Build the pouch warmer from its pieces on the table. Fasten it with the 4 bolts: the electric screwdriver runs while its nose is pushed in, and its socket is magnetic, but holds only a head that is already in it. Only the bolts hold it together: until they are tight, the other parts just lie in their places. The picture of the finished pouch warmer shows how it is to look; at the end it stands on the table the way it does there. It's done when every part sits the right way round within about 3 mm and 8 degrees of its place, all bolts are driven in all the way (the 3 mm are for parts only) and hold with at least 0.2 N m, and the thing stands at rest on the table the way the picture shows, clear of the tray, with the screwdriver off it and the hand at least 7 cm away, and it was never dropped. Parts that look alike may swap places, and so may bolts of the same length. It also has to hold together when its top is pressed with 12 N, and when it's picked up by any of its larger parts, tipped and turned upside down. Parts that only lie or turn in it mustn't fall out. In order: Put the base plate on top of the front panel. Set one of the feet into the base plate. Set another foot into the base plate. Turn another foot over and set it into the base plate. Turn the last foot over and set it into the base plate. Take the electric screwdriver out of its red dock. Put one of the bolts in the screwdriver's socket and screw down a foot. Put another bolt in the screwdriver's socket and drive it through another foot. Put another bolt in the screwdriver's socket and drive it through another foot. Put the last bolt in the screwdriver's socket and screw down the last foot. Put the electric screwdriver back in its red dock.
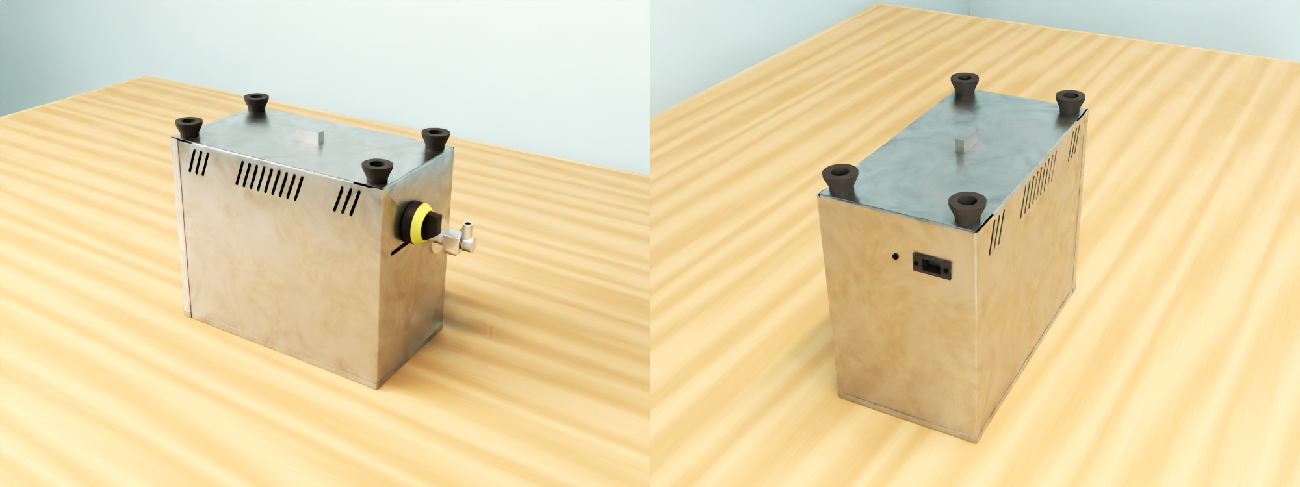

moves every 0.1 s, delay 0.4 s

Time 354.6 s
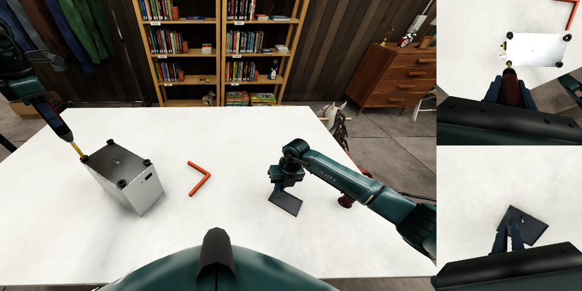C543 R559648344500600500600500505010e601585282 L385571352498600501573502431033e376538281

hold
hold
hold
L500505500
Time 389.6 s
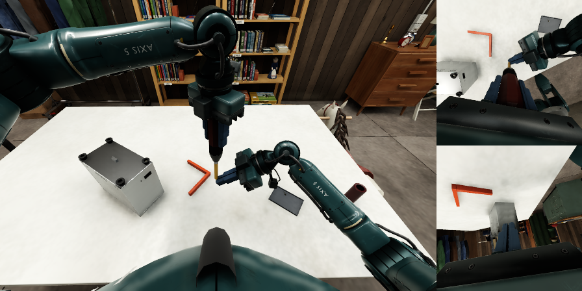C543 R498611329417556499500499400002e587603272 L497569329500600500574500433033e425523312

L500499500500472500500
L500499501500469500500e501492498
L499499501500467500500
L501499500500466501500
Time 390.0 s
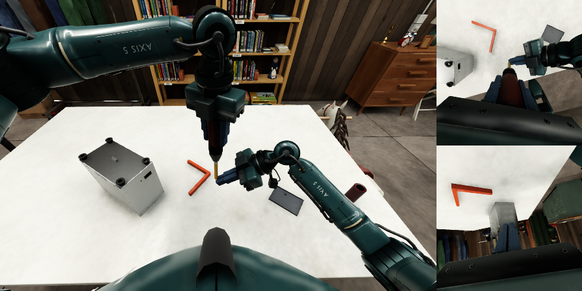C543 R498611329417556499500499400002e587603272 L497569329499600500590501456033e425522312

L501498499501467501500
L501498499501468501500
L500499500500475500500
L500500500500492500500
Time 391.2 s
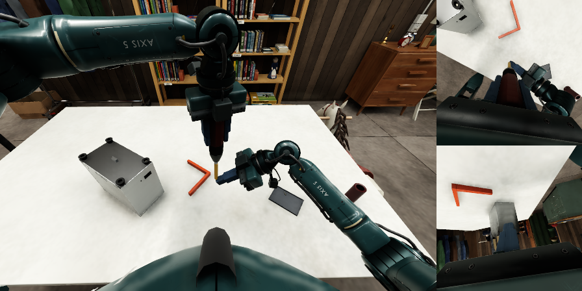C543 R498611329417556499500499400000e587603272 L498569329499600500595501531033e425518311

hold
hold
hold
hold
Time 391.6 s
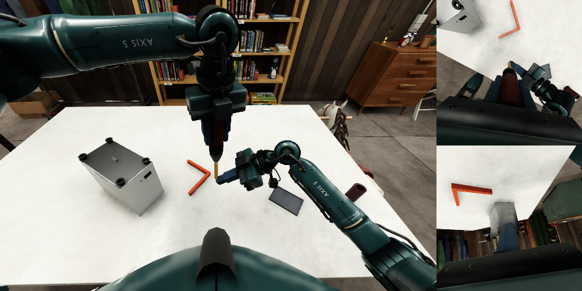C543 R498611329417556499500499400000e587603272 L498569329499600500595501531033e425518311

hold
R500500500
hold
hold
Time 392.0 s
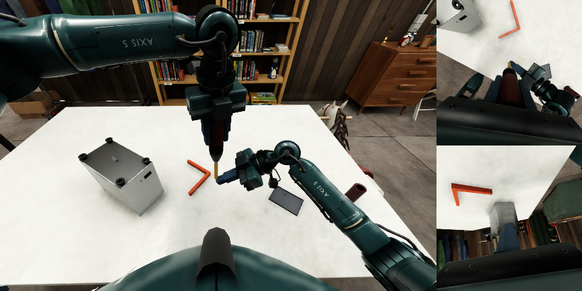C543 R498611329417556500500499400000e587603272 L498569329499600500595501531033e426518311

hold
hold
hold
hold
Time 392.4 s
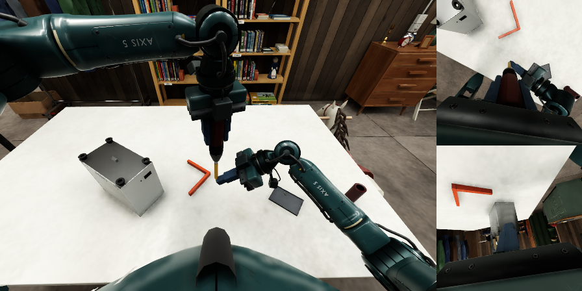C543 R498611329417556499500499400000e587603272 L498569329499600500595501531033e426518311

R500501500500500500514
R500500500500500500512 L500499500
hold
hold
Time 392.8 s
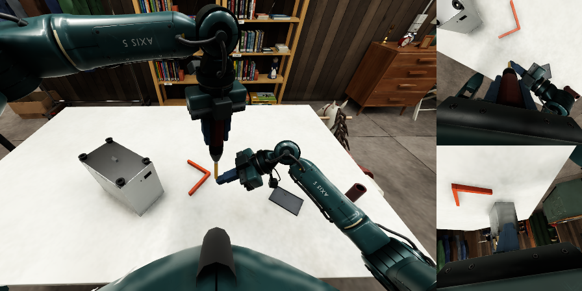C543 R498611329417556499500499400000e587603272 L498569329499600500595501531033e426518311

hold
hold
hold
hold
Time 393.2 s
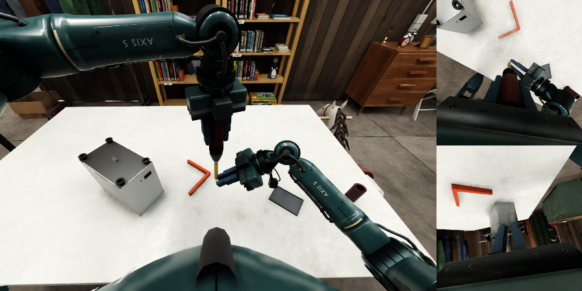C543 R498611329417556499500499400012e587603272 L498569329499600500595501531033e425518311

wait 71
R505497500500500500503 L499493500
R515492500501499499500 L497482499
R526495503505495496495 L487478499
R534506506510489490500 L469484498
R538517509514484485500 L453492498
R540523511517481483500 L445495497
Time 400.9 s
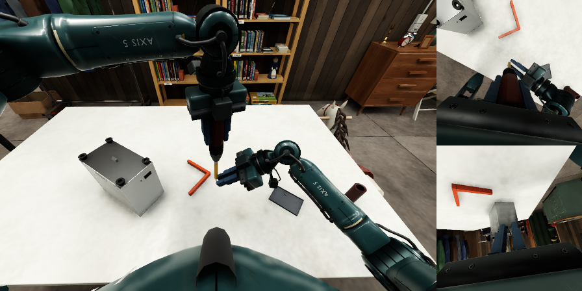C543 R500610329417556499500499400015e589602272 L497567329499600500595501531033e425517310

R541525512517480482500 L445496497
R543525512517480482500e511487506 L446496497
R543524512515479482500 L446496497
R543524511514478482500 L446496497
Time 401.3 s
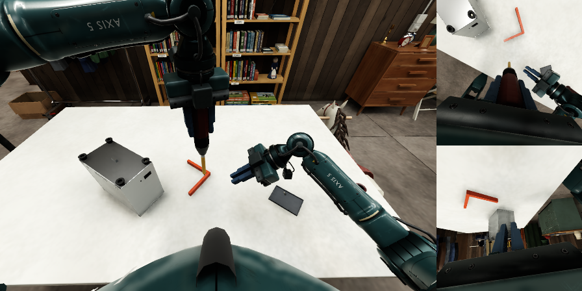C543 R514614332428569496518513403009e596595275 L483562328499600500595501531033e410517305

R544523512513476482500 L445496497500500500500e462507468
R544523512511475482500 L445496497
R543522512509475482500 L446496497
R542521511508475482500 L449496498
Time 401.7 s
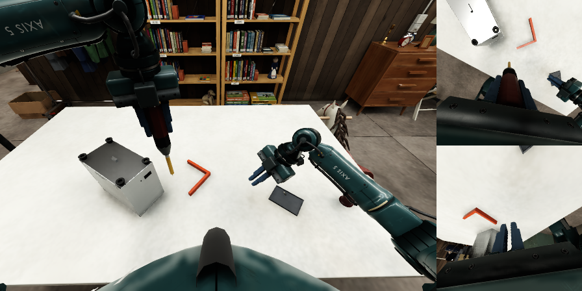C543 R532624337449586495551525418009e600590277 L461560327499600500595501531033e392520295

R542522511507476483500 L458500498
R541522511507476483500 L471505498
R533522510505480486500 L485507499
R521520507503487491500 L495504500
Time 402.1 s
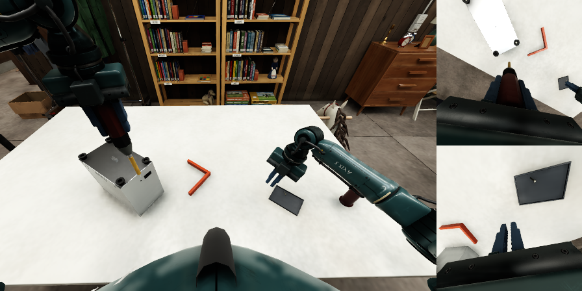C543 R550634341475597495582519445009e603584280 L438559326500600500595500531033e379524282

R510515503502494495500
R503507501
hold
R500500500
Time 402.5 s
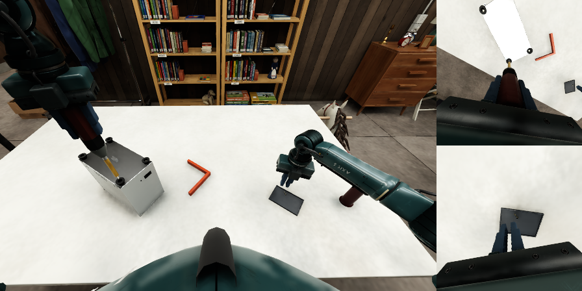C543 R565643346497600499597502474009e604582281 L427561326499600500595501531033e375527277

hold
hold
hold
hold
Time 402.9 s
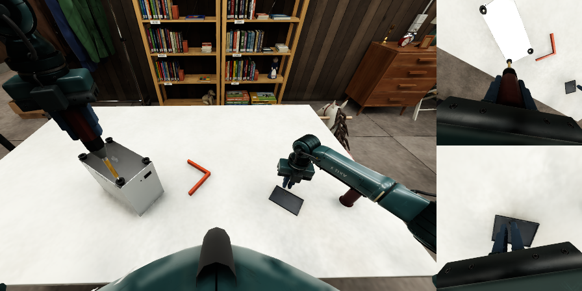C543 R567646346500600500597500477009e604583281 L427561326499600500595501531033e375527277

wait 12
L500499500
L500501500
L500503500
L500504500
L500504500
L500504500
L500504500
L500504500
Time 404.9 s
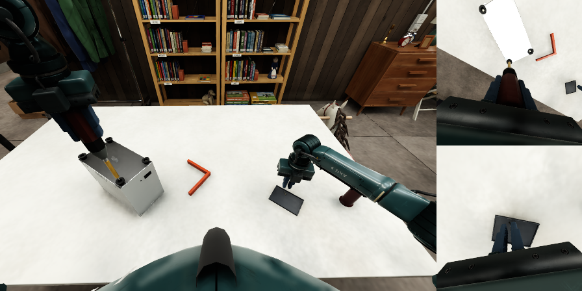C543 R567646346500600500597500477009e604583281 L427563326499600500595501531033e375527277

L500504500
L500503500
hold
L500502500
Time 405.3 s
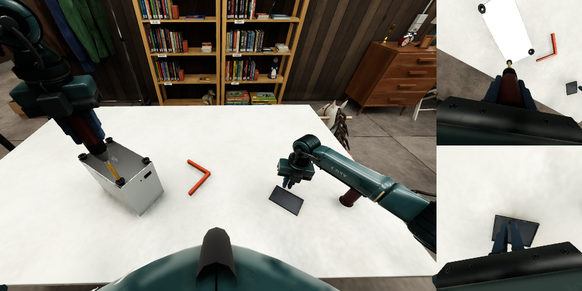C543 R567646346500600500597500477009e604583281 L427565326499600500595501531033e374528276

hold
L500502500
hold
hold
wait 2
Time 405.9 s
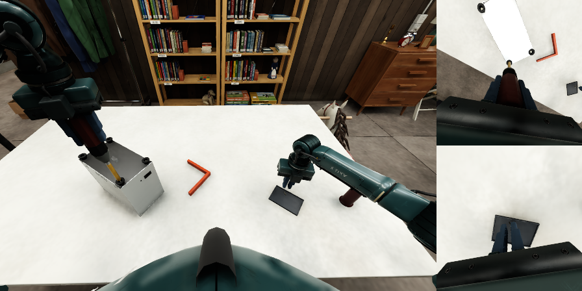C543 R567645346500600500597500477009e604583281 L427566326499600500595501531033e374529276

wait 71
L500499500
L500498500
L500497499
hold
L501496499
hold
hold
hold
